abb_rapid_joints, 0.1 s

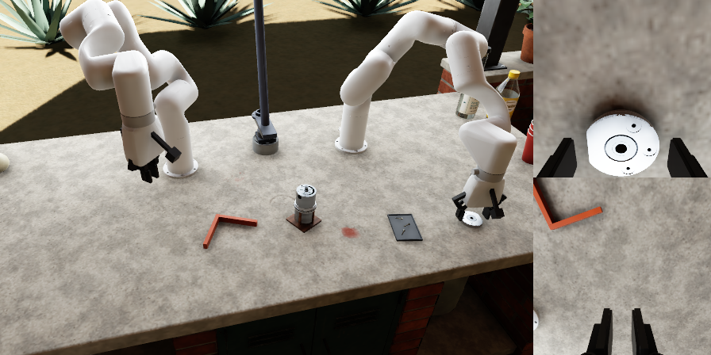R joints 56 -37 -54 127 -30 79 -32, 431 -411 270, 0 0 -100, 72 -69 0, 17. L joints -53 33 33 114 -26 41 -13, 551 527 33, 0 0 -100, -15 -99 0, 78. Camera 1367 -335 930, -77 19 -61, 24 97 0
T_ROB_R: MoveAbsJ [55.9,-36.9,-54.2,127.1,-30.0,78.5,-32.0], vmax, fine, tool0;
T_ROB_R: g_MoveTo 17.0;
T_ROB_L: MoveAbsJ [-53.0,32.5,33.0,113.6,-26.4,41.3,-12.6], vmax, fine, tool0;
T_ROB_L: g_MoveTo 77.9;

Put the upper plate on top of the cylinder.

T_ROB_L: MoveAbsJ [-52.4,33.4,32.4,113.8,-27.2,40.2,-12.0], vmax, fine, tool0;
